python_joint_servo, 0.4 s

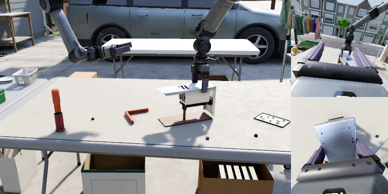R joints 61 20 -114 68 -49 -13 -7, 434 -156 167, -1 1 -100, -57 -82 0, 91. L joints 13 52 -93 80 67 47 -117, 322 205 353, 56 -80 21, -82 -57 0, 94. Torso joints 730. Base. Camera -823 -770 642, 74 57 -36, 60 -80 -2
right.servo_j([1.058, 0.356, -1.985, 1.183, -0.848, -0.225, -0.121])
right.gripper.move(0.091)
left.servo_j([0.220, 0.910, -1.630, 1.404, 1.161, 0.823, -2.049])
left.gripper.move(0.094)
torso.move(0.730)
base.move(0.000, 0.000, 0.000)

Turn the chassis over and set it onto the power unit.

right.servo_j([1.048, 0.345, -1.986, 1.156, -0.840, -0.216, -0.132])
right.gripper.move(0.081)
left.servo_j([0.221, 0.909, -1.629, 1.403, 1.161, 0.824, -2.049])
